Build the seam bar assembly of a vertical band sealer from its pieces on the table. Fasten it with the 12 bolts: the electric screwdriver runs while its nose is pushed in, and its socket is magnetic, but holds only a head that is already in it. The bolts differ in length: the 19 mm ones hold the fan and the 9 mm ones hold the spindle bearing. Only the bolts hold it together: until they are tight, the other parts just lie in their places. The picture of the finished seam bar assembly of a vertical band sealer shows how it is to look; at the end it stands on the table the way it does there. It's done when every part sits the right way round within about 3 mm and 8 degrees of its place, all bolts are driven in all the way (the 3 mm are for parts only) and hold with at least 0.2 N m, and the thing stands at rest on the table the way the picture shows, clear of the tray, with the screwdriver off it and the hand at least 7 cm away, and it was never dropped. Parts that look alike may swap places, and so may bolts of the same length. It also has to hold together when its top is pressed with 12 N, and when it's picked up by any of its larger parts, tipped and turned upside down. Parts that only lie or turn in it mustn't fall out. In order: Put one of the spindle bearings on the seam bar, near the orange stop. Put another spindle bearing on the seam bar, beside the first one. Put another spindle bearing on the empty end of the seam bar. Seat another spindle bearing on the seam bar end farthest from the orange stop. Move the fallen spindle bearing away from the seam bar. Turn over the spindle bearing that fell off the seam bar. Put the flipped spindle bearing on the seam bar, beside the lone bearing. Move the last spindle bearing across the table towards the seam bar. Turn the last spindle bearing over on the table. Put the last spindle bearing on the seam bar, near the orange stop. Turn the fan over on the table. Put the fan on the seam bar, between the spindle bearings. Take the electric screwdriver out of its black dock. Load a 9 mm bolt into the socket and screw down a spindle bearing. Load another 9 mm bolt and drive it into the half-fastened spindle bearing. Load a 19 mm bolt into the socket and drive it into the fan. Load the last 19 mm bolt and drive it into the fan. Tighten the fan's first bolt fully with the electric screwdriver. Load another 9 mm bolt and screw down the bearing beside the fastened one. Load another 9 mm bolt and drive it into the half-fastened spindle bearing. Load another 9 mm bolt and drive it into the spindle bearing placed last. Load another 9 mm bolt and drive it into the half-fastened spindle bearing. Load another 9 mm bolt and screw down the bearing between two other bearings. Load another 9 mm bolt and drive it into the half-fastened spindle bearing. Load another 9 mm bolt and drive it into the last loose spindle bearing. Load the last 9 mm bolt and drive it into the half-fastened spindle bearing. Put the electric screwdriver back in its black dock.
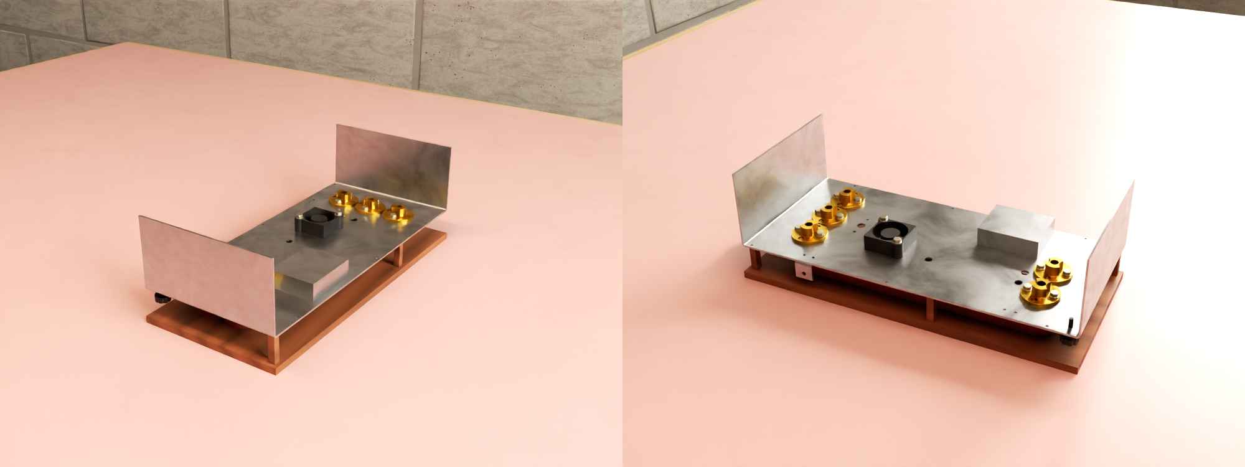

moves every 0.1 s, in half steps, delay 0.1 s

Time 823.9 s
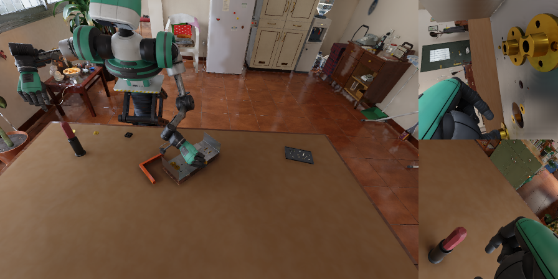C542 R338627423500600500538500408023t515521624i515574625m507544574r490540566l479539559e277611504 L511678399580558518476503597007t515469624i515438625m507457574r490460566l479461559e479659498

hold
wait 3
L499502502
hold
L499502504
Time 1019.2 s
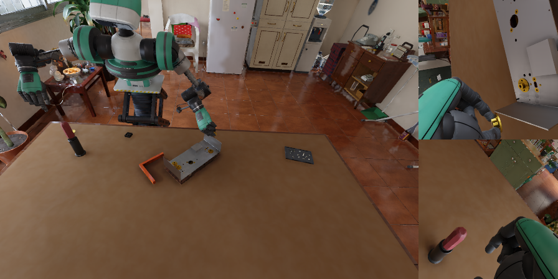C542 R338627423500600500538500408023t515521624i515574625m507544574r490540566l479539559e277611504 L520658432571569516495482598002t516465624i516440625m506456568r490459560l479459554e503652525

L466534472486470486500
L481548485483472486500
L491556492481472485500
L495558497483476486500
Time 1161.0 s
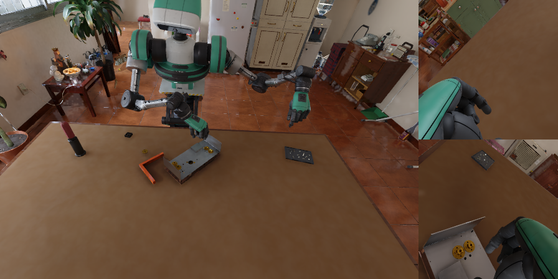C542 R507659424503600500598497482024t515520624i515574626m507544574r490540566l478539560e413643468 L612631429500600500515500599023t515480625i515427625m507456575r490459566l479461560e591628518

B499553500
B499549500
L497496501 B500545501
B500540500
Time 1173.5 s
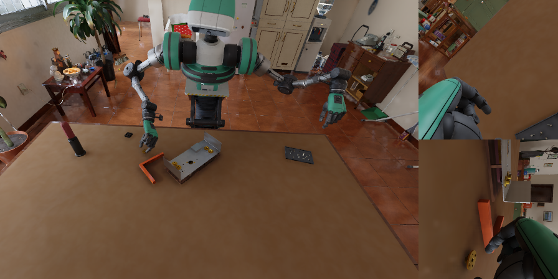C542 R434683423454569444576498435024t515520624i515574626m507544574r490540566l478539560e396635537 L649630430500600500515500599023t515480625i515427625m507456575r490459566l479461560e632628519

R504516501
R503514502
R503510499
R502510501
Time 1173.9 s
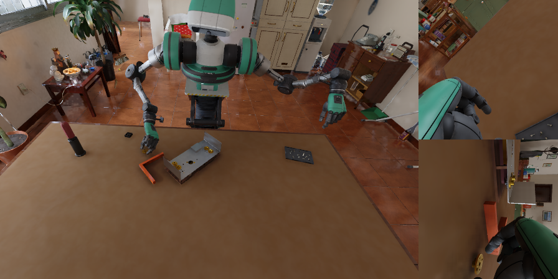C542 R434686423454569444576497435024t515520624i515574626m507544574r490540566l478539560e398637537 L649630430500600500515500599023t515480625i515427625m507456575r490459566l479461560e632628519

R502508501
R499506502500502500500
R500504500
R500504500
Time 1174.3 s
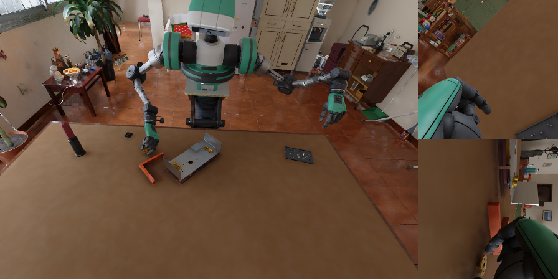C542 R434688423454569444575497434024t515520624i515574626m507544574r490540566l478539560e399638538 L649630430500600500515500599023t515480625i515427625m507456575r490459566l479461560e632628519

hold
hold
Rt501504500i500495500
Rt501505500i500494500
Rt501505500i500493500
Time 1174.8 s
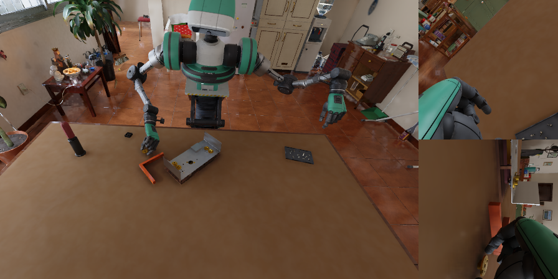C542 R435688423453569444575497434023t514520624i515573626m507544574r490540566l478539560e399639538 L649630430500600500515500599023t515480625i515427625m507456575r490459566l479461560e632628519

Rt501505500i500493500
Rt501505500i500493500
Rt502502500i500497500
Rt502505499i501494498m500500499r500500499l501500499
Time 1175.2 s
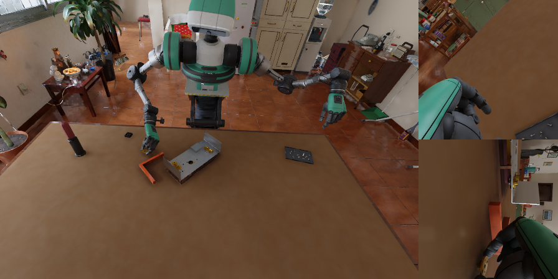C542 R435688423453569444575497434015t513524625i515565626m507544574r490540566l478539560e399639538 L649630430500600500515500599023t515480625i515427625m507456575r490459566l479461560e632628519

Rt502510498i501490497m500500497r500500497l501500497
hold
Rt502511498i501490498m500500497r500500497l500500497
Rm500500497r500500497
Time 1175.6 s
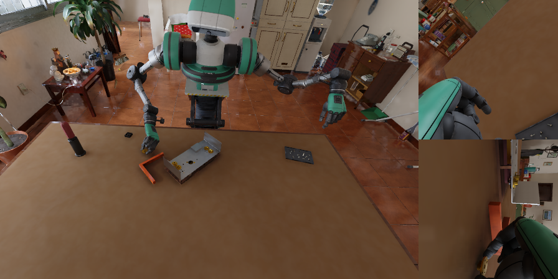C542 R435688423453569444575497434014t513524625i515564626m507544572r490540563l479539557e399639538 L649630430500600500515500599023t515480625i515427625m507456575r490459566l479461560e632628519

Rm500500497r500500497l500500498
Rm500500497r500500497l501501498
Rm500500497r500500497l501501498
Rm500500497l500501498
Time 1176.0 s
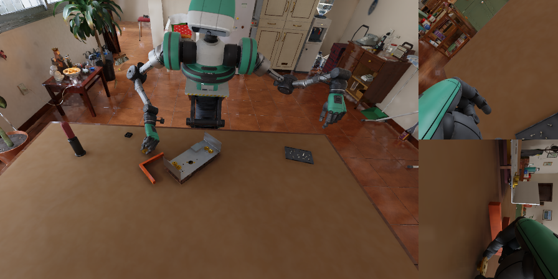C542 R435688423453569444575497434014t513524625i515563626m507544568r490540560l479540554e399639538 L649630430500600500515500599023t515480625i515427625m507456575r490459566l479461560e632628519

Rm500500497r500501498l500500498
Rm500500497l500501498
Rr499501499
Rm500501498r499501499l500501499
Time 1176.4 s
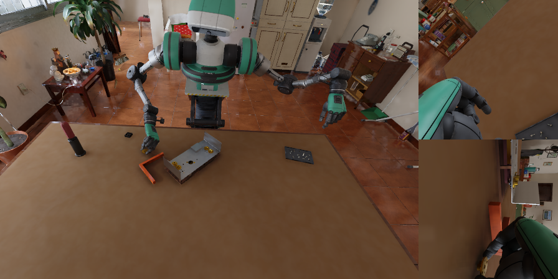C542 R435688423454569444575497434015t513524625i515563626m507544564r490541557l479541551e399639538 L649630430500600500515500599023t515480625i515427625m507456575r490459566l479461560e632628519

hold
Rr500501499
Rr500502499
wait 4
Rt502510498i501492497
R500496500t502509498m500500501
R500494500502500497500i501493498r500499501l500500501
R498490499513500487500
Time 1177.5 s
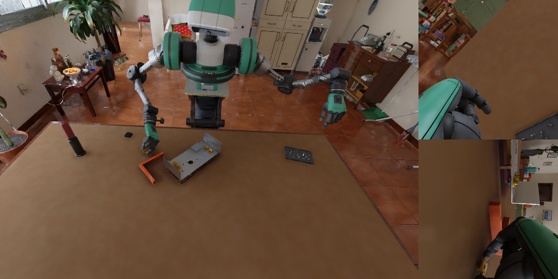C542 R435688423453569444575497434015t513524625i515563626m507545563r490543556l478542551e399639538 L649630430500600500515500599023t515480625i515427625m507456575r490459566l479461560e632628519

R497490498522500478500t501508498m499499501r500499501l500499501
R496490495527500474500m499499502r500500501
R497494498529500474500t500507499
R498492496529498474500m500500501r500500501l501500501
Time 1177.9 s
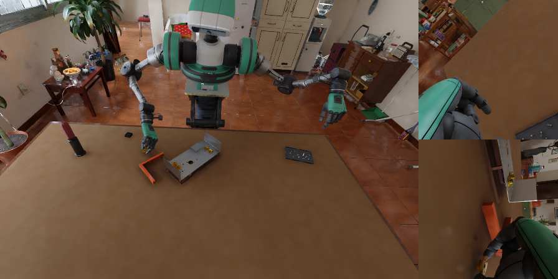C542 R435687423462580453575496434014t515525624i515564626m506544564r490542557l478541552e392630532 L649630430500600500515500599023t515480625i515427625m507456575r490459566l479461560e632628519

R497494498529500474500
R497496498528500473500m500500501
R497496498528500473500
R495496497528500473500
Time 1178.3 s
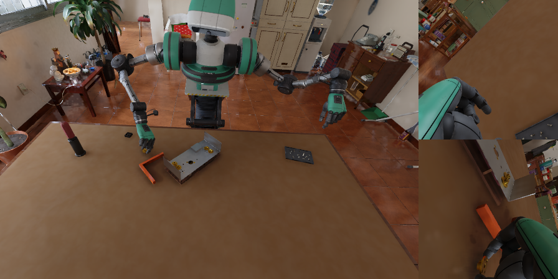C542 R435686423478593470575496433014t514525625i515564626m506544565r490542558l479541553e387618522 L649630430500600500515500599023t515480625i515427625m507456575r490459566l479461560e632628519

R495496497529500474500
R497498498528500473500
R499498497529500471500
R498498496529500471500
